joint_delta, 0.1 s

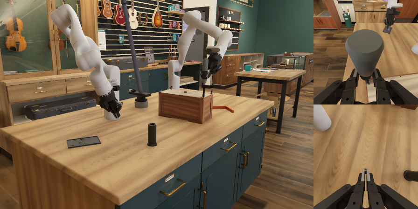R joints -83 46 -50 104 13 65 133, 322 -524 123, -4 49 -87, 97 22 8, 3. L joints 27 34 17 84 -66 68 -73, 551 -52 294, 0 -77 -64, -100 0 0, 30. Camera 1226 -1304 464, -62 75 -24, 77 64 1

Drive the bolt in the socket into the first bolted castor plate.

R523539484470436557480501 L501502500504499497503470
